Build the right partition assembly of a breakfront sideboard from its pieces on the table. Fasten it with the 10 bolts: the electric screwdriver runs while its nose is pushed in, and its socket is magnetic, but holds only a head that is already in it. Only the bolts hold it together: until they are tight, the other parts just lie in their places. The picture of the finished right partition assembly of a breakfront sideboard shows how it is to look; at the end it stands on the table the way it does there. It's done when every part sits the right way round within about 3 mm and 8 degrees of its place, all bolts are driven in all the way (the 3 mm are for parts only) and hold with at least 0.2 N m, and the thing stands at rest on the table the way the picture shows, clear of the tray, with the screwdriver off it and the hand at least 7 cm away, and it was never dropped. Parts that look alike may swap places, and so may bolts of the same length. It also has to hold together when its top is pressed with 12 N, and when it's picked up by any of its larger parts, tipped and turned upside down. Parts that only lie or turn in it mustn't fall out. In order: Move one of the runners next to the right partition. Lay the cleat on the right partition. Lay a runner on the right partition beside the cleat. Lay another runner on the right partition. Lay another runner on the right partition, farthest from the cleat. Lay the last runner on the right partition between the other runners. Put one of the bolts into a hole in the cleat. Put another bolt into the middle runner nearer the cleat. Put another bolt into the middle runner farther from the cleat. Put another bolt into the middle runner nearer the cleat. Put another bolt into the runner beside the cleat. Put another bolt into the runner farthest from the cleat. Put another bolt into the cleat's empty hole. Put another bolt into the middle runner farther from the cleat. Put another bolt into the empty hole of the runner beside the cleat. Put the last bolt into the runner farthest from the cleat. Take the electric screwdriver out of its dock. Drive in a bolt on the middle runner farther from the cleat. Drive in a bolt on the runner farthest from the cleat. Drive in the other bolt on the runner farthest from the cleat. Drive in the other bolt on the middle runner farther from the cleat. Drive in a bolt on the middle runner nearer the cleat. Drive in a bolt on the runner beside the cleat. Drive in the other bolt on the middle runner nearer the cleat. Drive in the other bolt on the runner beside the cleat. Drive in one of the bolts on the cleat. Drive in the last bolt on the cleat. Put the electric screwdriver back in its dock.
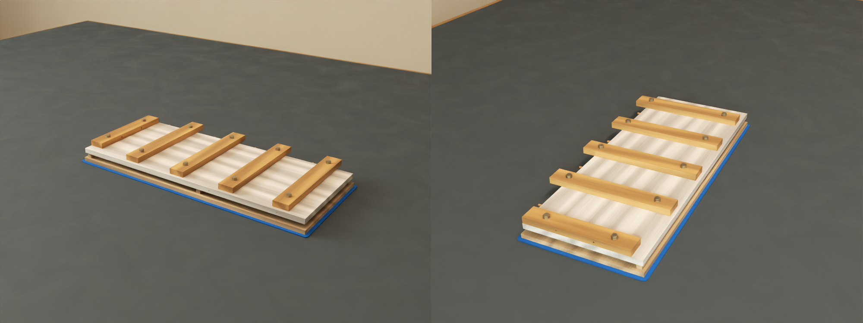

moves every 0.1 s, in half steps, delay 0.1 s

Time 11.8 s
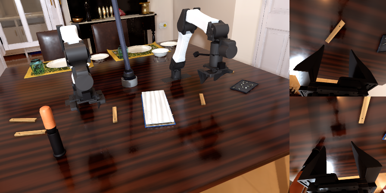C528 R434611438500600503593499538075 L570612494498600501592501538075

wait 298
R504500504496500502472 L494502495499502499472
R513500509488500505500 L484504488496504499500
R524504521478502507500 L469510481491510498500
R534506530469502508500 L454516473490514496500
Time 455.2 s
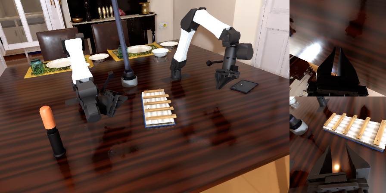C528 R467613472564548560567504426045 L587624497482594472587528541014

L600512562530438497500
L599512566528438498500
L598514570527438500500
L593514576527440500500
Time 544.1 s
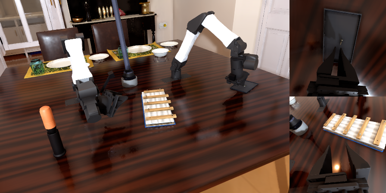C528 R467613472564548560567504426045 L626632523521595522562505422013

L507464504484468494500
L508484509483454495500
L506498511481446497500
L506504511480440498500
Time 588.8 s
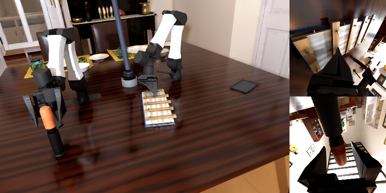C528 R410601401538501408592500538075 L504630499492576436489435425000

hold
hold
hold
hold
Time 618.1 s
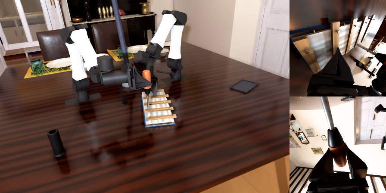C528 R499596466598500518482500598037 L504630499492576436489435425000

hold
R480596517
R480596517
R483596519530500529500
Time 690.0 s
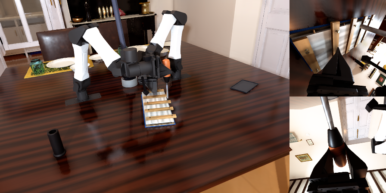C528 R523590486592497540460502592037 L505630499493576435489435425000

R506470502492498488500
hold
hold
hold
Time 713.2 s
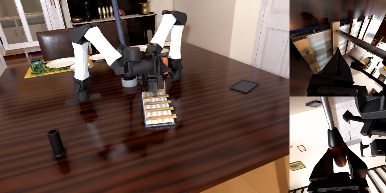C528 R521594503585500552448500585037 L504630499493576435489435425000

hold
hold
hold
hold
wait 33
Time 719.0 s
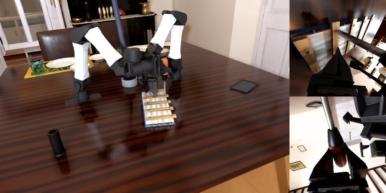C528 R521595503585500552448499585037 L504630499493576435489435425000

hold
hold
R472612510
hold
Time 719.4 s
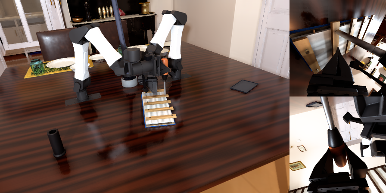C528 R521595503585500552448499585037 L504630499493576435489435425000

hold
hold
hold
hold
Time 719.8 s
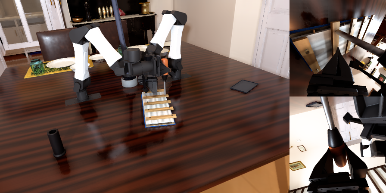C528 R521595504585500552448499585037 L504630499493576435489435425000

hold
hold
R472612510
hold
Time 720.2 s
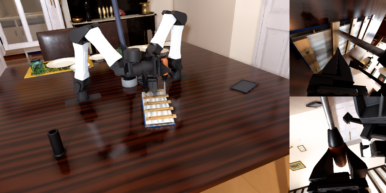C528 R521596503585500552448499585037 L504630499493576435489435425000

hold
hold
hold
hold
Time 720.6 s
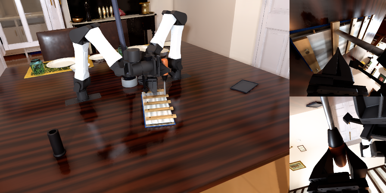C528 R521596503585500552448499585037 L504630499493576435489435425000

R472612510520500544500
hold
hold
hold
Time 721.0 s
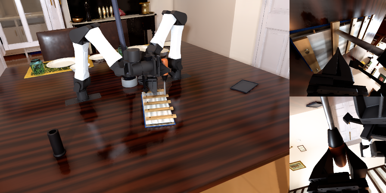C528 R521596503585500552448499585037 L504630499493576435489435425000

hold
hold
hold
hold
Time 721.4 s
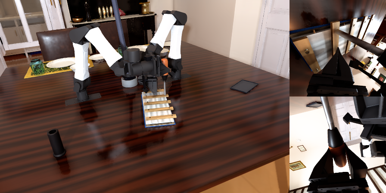C528 R521596503585500552448499585037 L504630499493576435489435425000

R472614510
hold
hold
hold
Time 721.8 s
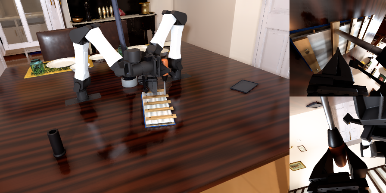C528 R521596503585500552448499585037 L504630499493576435489435425000

hold
hold
hold
hold
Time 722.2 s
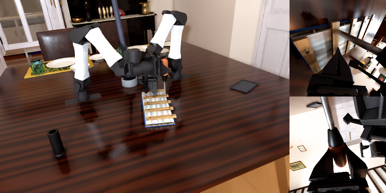C528 R521596503585500552448499585037 L504630499493576435489435425000

R472612510
hold
R471612512
hold
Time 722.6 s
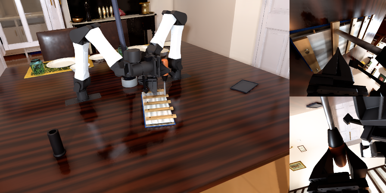C528 R521596504585500552448499585037 L504630499493576435489435425000

hold
hold
hold
hold
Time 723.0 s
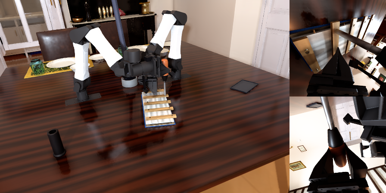C528 R521596503585500552448499585037 L504630499493576435489435425000

hold
hold
R472612510
hold
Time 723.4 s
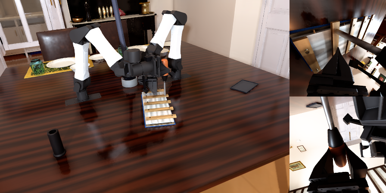C528 R521596504585500552448499585037 L504630499493576435489435425000

hold
hold
hold
hold
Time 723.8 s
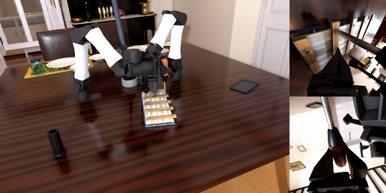C528 R521596504585500552448499585037 L504630499493576435489435425000

hold
hold
hold
hold
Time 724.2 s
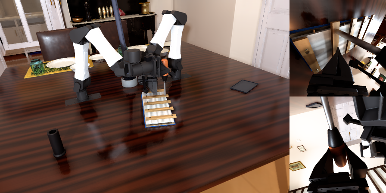C528 R521596504585500552448499585037 L504630499493576435489435425000

hold
hold
hold
hold
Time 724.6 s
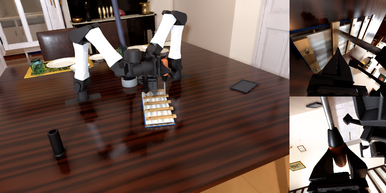C528 R521596504585500552448499585037 L504630499493576435489435425000

hold
hold
hold
R472610510
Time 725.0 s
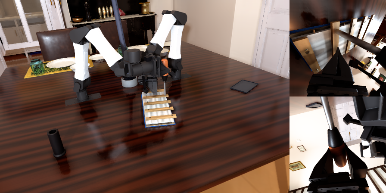C528 R521596504585500552448499585037 L504630499493576435489435425000

R481582507513500533500
R490544502508500518500
R497502497503502503500
R505464497496502489500
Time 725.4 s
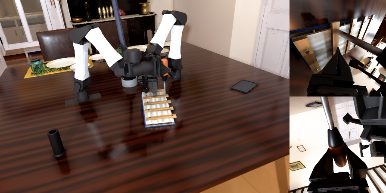C528 R521595504585499553447500585037 L504630499493576435489435425000

R508436494490502478500
R507408493485502468500
R507390495484500464500
R507378495483500461500
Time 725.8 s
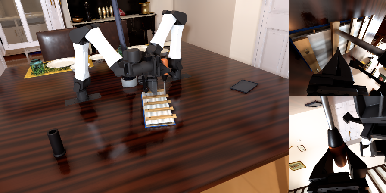C528 R521594503585498552448500585037 L504630499493576435489435425000

R504368496482502460500
R503362497
R497376492485502466500
R486412482490504478500
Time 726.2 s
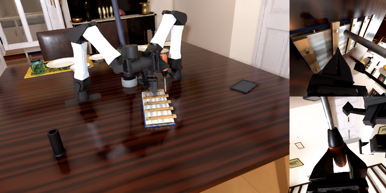C528 R520585503585494552449506586037 L505630499493576435489435425000

R474442472492508485500
R460454457491512486500
R444462445492516488500
R433468440492518491500
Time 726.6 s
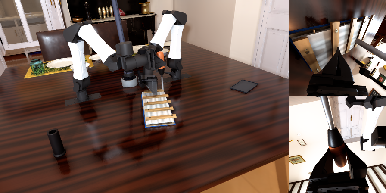C528 R513585495589496545455504589037 L504630499493576435489435425000

R431472445492518491500
R436472454491516489500
R447474464489514488500
R457474473488510487500
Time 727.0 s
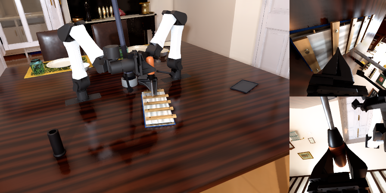C528 R501587485594498534466502594037 L504630499493576435489435425000

R473482482488506487500
R489490488489502488500
R500486494
R502478494488500487500
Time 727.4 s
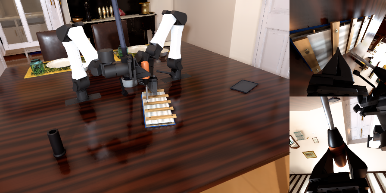C528 R498591483595499531469500595037 L504630499493576435489435425000

hold
hold
hold
hold
